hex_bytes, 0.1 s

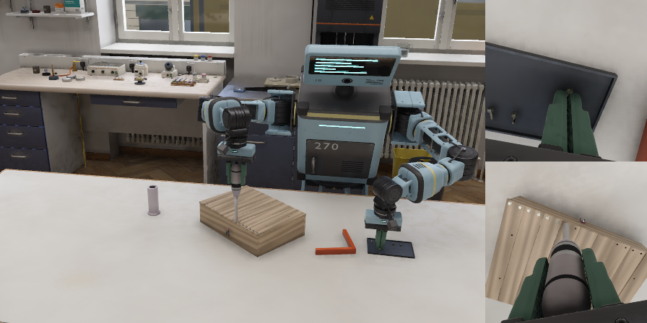R -15 652 1495, 0 100 0, -97 0 25, 33. L 459 868 1464, 1 100 7, -98 0 17, 2. Base. Camera 1643, 0 37 93, 100 -1 0

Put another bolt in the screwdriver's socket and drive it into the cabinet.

800800800800800800FFF8068037E6800800800FFF800800800
